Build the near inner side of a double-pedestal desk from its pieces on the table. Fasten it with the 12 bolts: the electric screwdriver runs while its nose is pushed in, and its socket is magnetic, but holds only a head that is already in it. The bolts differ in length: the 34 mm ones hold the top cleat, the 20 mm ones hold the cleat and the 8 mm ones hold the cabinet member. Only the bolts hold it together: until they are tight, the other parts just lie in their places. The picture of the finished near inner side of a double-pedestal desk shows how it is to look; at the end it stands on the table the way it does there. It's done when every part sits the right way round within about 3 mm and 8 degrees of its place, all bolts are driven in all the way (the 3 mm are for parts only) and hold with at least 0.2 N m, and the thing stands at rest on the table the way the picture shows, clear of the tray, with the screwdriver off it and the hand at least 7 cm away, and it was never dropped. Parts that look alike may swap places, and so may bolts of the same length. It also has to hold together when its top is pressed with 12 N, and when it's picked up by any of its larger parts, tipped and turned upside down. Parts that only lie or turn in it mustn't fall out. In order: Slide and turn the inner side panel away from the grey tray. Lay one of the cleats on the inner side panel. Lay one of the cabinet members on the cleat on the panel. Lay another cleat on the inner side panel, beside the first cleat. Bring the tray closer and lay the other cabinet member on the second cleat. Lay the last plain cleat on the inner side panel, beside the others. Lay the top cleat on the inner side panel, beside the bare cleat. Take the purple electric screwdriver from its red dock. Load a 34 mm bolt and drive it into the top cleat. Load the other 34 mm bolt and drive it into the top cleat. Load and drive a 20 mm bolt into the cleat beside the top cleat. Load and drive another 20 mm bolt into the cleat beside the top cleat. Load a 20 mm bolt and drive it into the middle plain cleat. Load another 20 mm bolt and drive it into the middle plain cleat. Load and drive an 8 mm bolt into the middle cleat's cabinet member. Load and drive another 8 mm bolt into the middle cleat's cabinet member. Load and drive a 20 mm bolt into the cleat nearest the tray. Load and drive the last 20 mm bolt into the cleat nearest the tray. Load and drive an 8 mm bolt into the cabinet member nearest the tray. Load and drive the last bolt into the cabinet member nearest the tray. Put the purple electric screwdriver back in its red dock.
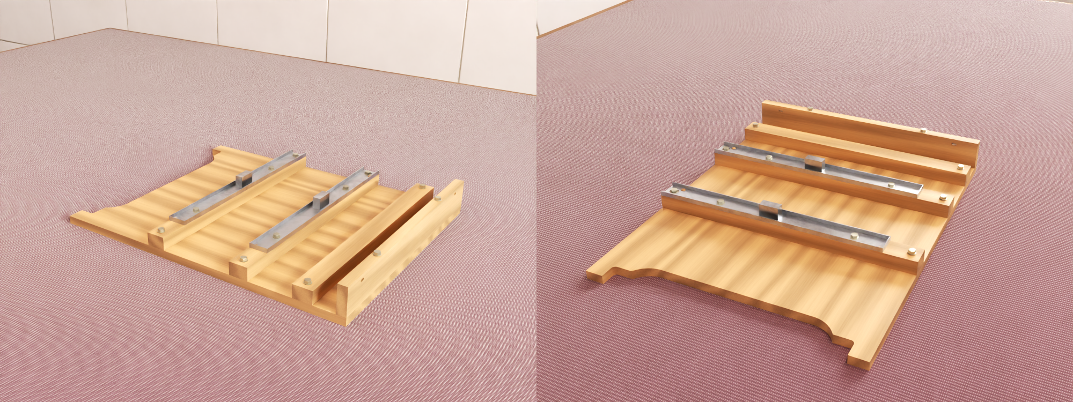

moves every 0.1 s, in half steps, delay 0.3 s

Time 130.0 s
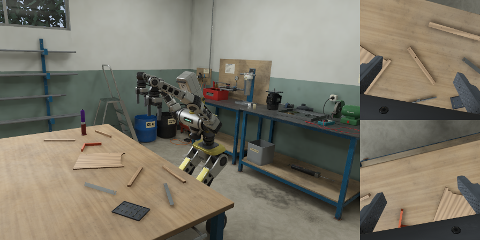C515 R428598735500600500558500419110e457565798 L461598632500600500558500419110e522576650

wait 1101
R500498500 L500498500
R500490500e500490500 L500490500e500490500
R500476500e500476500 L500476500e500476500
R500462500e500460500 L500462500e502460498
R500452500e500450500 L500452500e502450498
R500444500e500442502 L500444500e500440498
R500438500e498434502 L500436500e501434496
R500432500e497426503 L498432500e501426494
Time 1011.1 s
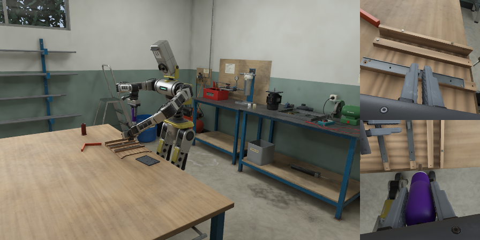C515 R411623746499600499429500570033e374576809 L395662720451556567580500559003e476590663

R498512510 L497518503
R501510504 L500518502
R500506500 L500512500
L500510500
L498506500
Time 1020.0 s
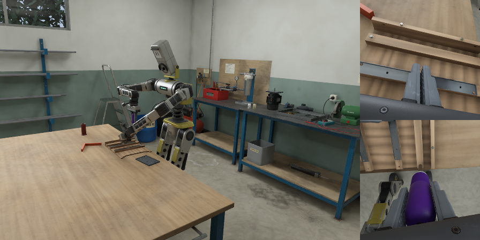C515 R409636752499600500429499570033e375583815 L392669723454561564581500559003e471592667

hold
hold
hold
hold
hold
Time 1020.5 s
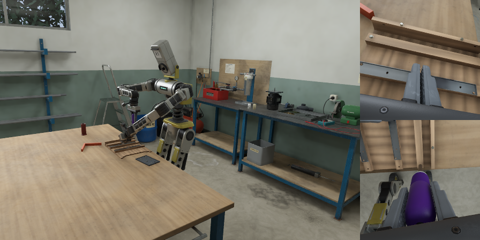C515 R409636752499600500429499570033e375583815 L392669723454561564581500559003e471592667

hold
hold
R500512500
hold
R500514500
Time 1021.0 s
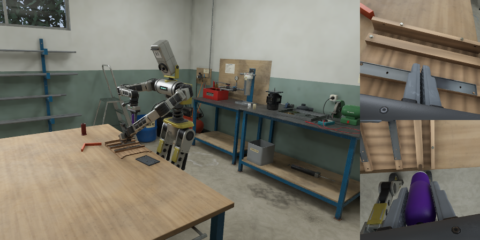C515 R409636752499600500429499570033e375583815 L392669723454561564581500559003e471592667

hold
R500512500
hold
hold
hold
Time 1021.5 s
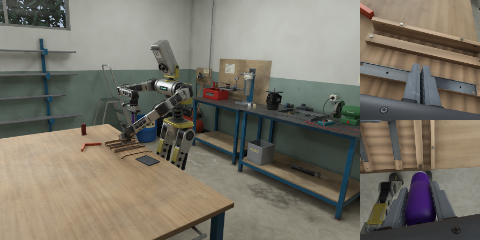C515 R409637752499600500429499570033e375583815 L392669723454561564581500559003e471592667

R500512500
hold
hold
R500512500
hold
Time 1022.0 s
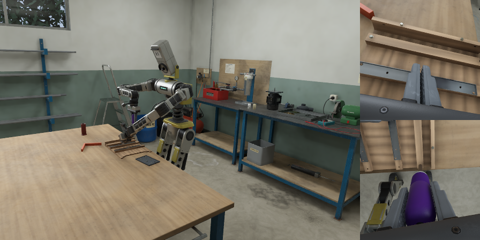C515 R409637752499600500429499570033e375583815 L392669723454561564581500559003e471592667

hold
R500512500
hold
R500512500
R500514500
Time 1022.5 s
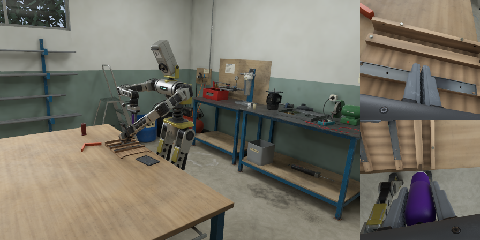C515 R409637752499600500429499570033e375583815 L392669723454561564581500559003e471592667

hold
hold
R500512500
hold
hold
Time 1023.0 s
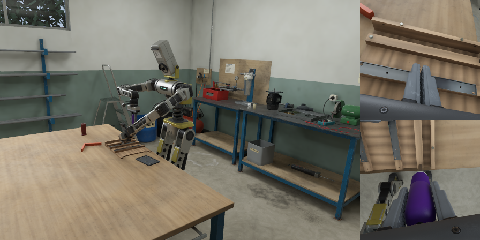C515 R409637752499600500429499570033e375583815 L392669723454561564581500559003e471592667

hold
Re531604509
hold
hold
hold
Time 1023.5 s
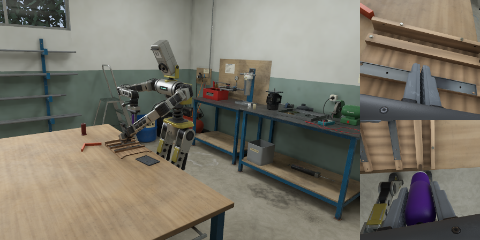C515 R410637752498600500428498570033e377590815 L392669723454561564581500559003e471592667

hold
hold
hold
hold
hold
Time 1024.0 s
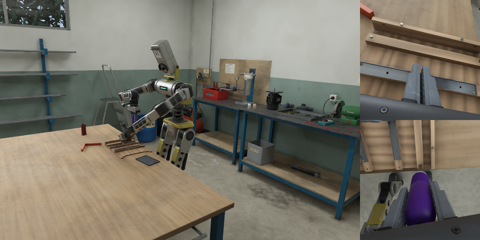C515 R409637752499600500429499570033e379596816 L392669723454561564581500559003e471592667

hold
hold
hold
hold
hold
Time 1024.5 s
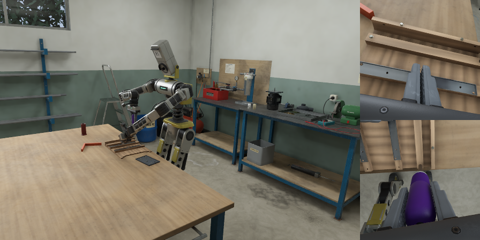C515 R409637752499600500429499570033e379596816 L392669723454561564581500559003e471592667

hold
hold
hold
hold
hold
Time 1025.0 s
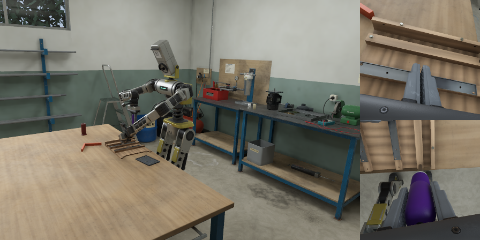C515 R409637752499600500429499570033e379596816 L392669723454561564581500559003e471592667

hold
hold
hold
hold
hold
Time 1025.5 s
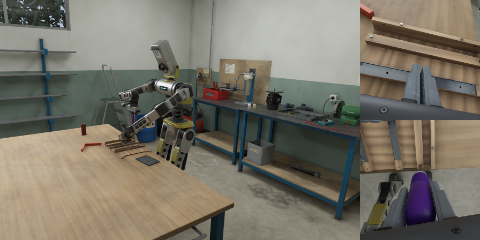C515 R409637752499600500429499570033e379596816 L392669723454561564581500559003e471592667

hold
hold
hold
hold
hold
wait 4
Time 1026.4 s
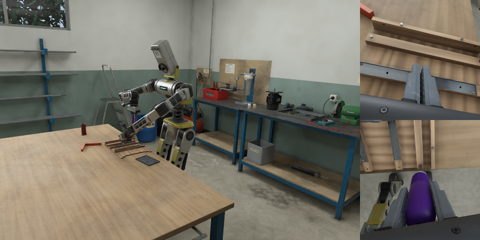C515 R409637752499600500429499570033e379596816 L392669723454561564581500559003e471592667

L500502500
L500504500
R502508500 L500506498
R502504500 L500506498
R500500500e498492502 L500506500
R500496500e494484501
R500494500e494480501
R502492500
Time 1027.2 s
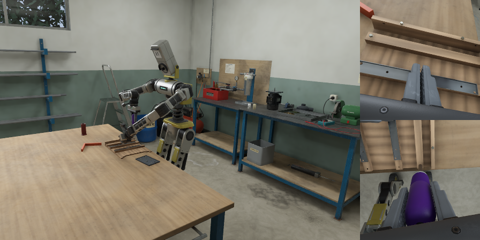C515 R409636752498600500429499570033e378595816 L392669722454561564581500559003e472593667

R502486500
R500480500e495484497
R500476500
R498470500e491468496 L500502498
R500460498e489460493 L500498498
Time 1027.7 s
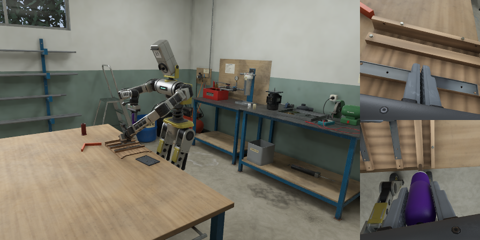C515 R410634752499600499429499570033e377591815 L392669723453561564581500559003e472593667

R500452498e490456492 L506488493496502499500
R500446500e491452494 L514472483491506502500
R500442502e493450496 L524464464480514506505
R500442500e495452495 L539468443468524507500
R500444500e495448495 L551476427459532507500
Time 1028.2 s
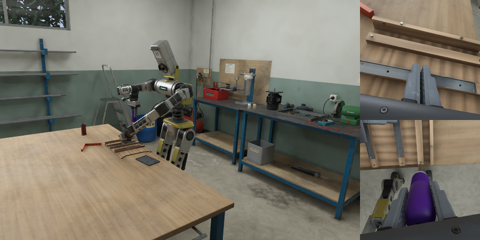C515 R410623752499600499429499570033e375581814 L393667721455563563582502557003e472589665

R500446498e497444497 L561486419457536509500
R500454500e500452500 L568494415456540506506
R498464498 L565496412456544506500e539454480
R500484502 L567506413456544503503e552486477
Re500494500 L566508408459544499500e557498476
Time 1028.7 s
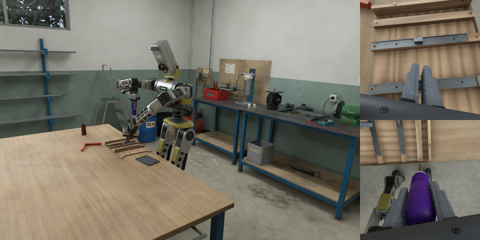C515 R410608752499600499429499570033e374567813 L407660702465580549593524527008e477568659

L564502408462546498500e556500480
R500496500e500490502 L564504406462548498500e555510482
L568516407462550494500e557522484
Re500494500 L566518406465550492500e547520490
L567526411468550489500e539524492
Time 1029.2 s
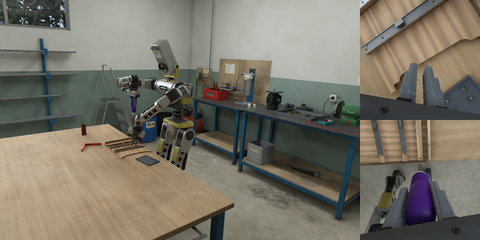C515 R410607752499600500429499570033e374566813 L425662678481594528594526476011e493568653

Re500494500 L562528414470548487500
L555538430476540487500e515518497
Re500492500 L534536450483528492500
L523540470489518493500e506532501
L507524485
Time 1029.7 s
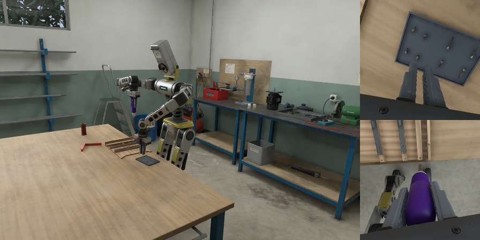C515 R409606752499600499429499570033e374566813 L441669655497600505575505434011e501572651

L505520497
L498504500
L500502502
hold
hold
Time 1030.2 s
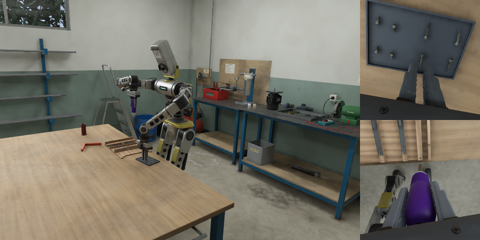C515 R409607752499600500429499570033e374566813 L444675651500600500569500428011e502577651

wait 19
L502502500
L502504500
L503506503
L505510505
L505512505
L503512503
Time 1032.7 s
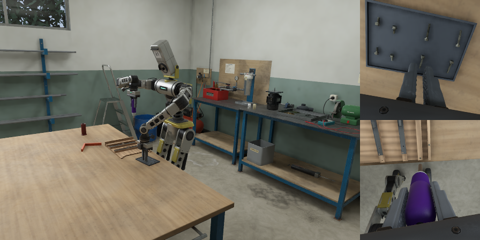C515 R409607752499600500429499570033e374566813 L444676651500600500569500428011e502577651

L502510502
L502508502
L500506500
hold
L498502500
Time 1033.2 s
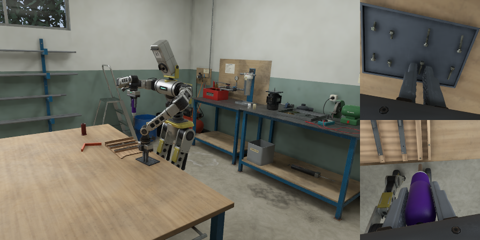C515 R409607752499600500429499570033e374566813 L445679652500600500569500428011e501578652

L498502500500500500489
hold
L500502500
hold
hold
hold
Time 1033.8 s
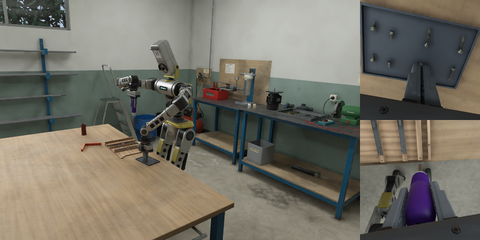C515 R409607752499600499429499570033e374566813 L445679652500600500569500428002e501578652

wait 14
R501498494 L500494500
R501500488 L502486500
R505500477 L499476504503496503500
R507502469 L495470511507492506500
R508504457 L488466518514482509500
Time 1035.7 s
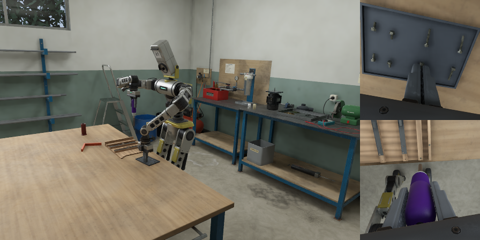C515 R409607751499600500429499570033e374566812 L445678652500600500569500428001e502578651

R507504448 L481466529521472515500
R511502443 L474470541532462520500
R513502441 L470478551542454522500
R514502440 L467484556548450523500
R511502441 L464486560552448522500
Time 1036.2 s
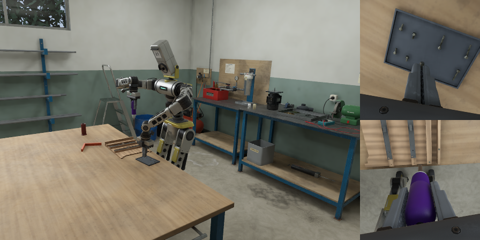C515 R412608739499600500429499570033e375567800 L441669658488598515581519445001e509576651

R511502441 L464484560557450519500
R511502441 L464484560562452514500
R511504441 L464484560565456511500
R509502441 L465482558568460509500
R511502443 L466478558570464506500
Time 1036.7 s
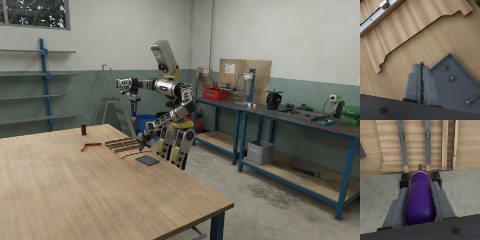C515 R415609723499600500429499570033e380566785 L432665674457577547588547504001e516584652

R513500443 L468478559573470504500e498552518
R512500445 L469478555573474502500
R510500447 L471478549572478500500
R508502455 L476480542562484499500
R506502462 L480482532551490499500
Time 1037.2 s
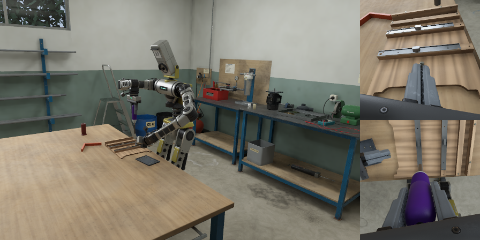C515 R418610708499600500429499570033e388566772 L423660689436536568577529557001e517598656

R504500474 L485488523537494500500
R504498482 L488494516525496499500
R502498492 L494496509
hold
R500498500
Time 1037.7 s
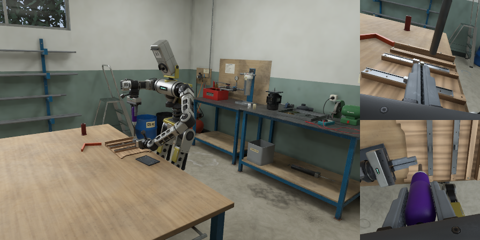C515 R419611699499600500429499570033e393565765 L418656697430507571571501570001e514608662

hold
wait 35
R498500498
R497502495
R495504493
R494506490
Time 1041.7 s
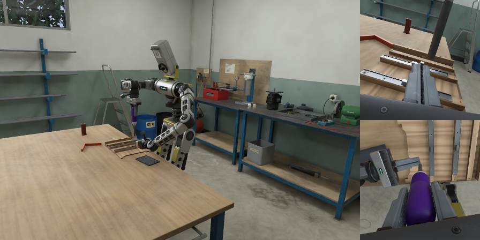C515 R419611698499600500429499570033e394565765 L418656697430506571571500570001e514608662

R495504493
R497502497
R498502500
hold
R498502500
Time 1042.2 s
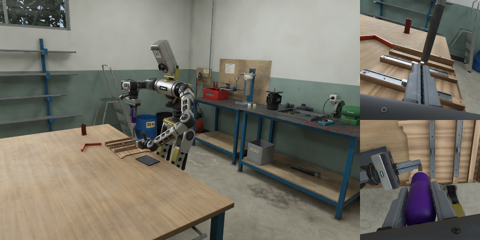C515 R418612696499600500429499570033e394566764 L418656697430506571571500570001e514608662

R500504500
R500506500
R500506500
R500506500
R502508500
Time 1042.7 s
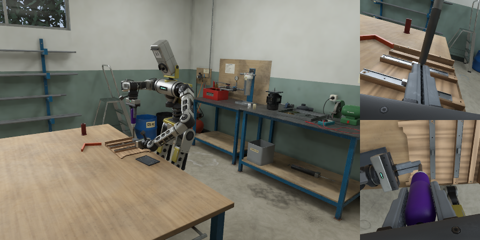C515 R418614696499600500429499570033e394566764 L418656697430506571571500570001e514608662

R502508500
R502508498
R500510498
R500510500
hold
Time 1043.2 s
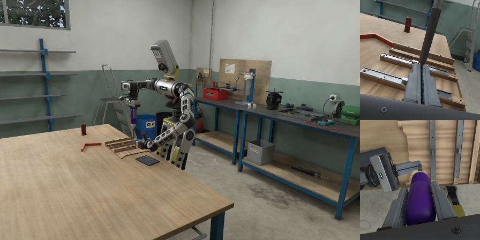C515 R418615696499600500429499570033e395567764 L418656697430507571571500570001e514608662

R502506500
R502504500
R500502500
R500496500
R500492500
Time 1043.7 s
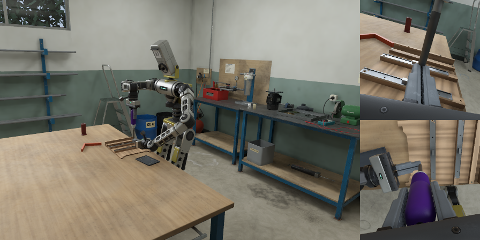C515 R418615696499600500429499570033e394567764 L418656697430507571571500570001e514608662

R500492498
L502500500502500500500
hold
hold
R500498500
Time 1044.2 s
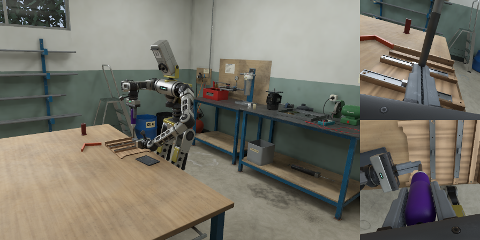C515 R418614696499600500429499570033e395567764 L417655697430506571571500570001e514608662

hold
hold
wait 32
R500498500498500502500
hold
hold
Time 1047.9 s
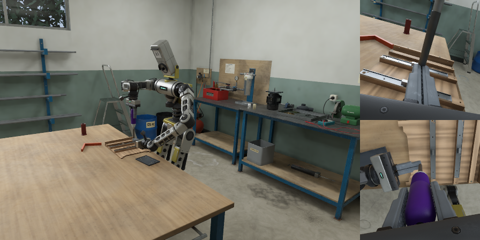C515 R418614696499600500429499570033e395567764 L418656697430505571571500570000e514609662

hold
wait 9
L500500500500500500514
L500500500500500500506
L500500500500500500495
hold
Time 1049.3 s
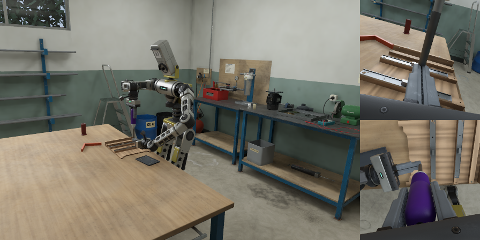C515 R418614696499600499429499570033e394567764 L418656697430505571571500570014e514609662

hold
hold
L502500498500500500503
hold
L505500495
L510498490
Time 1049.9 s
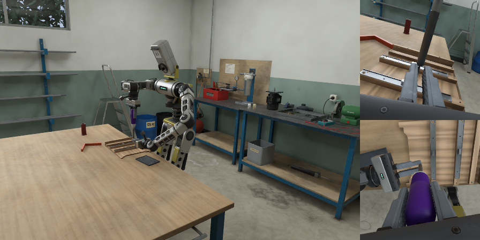C515 R418614696498600499429500570033e394567764 L418656697430505571571500570012e514609662

R502498502 L513498487
R502498509 L513498489498500500500
R502502519 L506502493
R501506531 L498504502495502497500
R503508544502500498500 L486506515492504492503
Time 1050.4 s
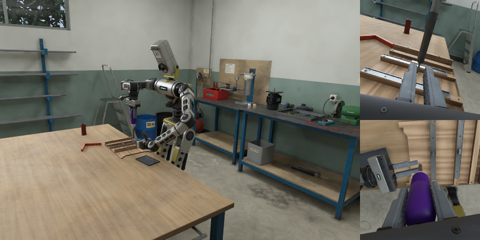C515 R418614696498600499429499570033e394567765 L420655695430506571571500570012e516608661

R500510555 L476506525488504489500
R500512564 L465506535484504488495
R499514567 L458510542481506485500e455482490
R501512570 L453510547481506483500
R503512570 L453510545479506483500
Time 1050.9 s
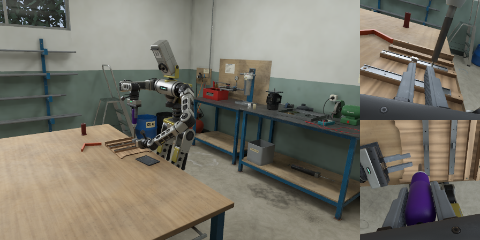C515 R418616705499600500429499570033e389568771 L418657697432513572573500569015e513606660

R503512570 L453510545479506483500
R502512572 L455512545480508481500
R501514568 L455514545480508481503
R501516560 L455512543479506483503
R502518548 L460512540481506485496
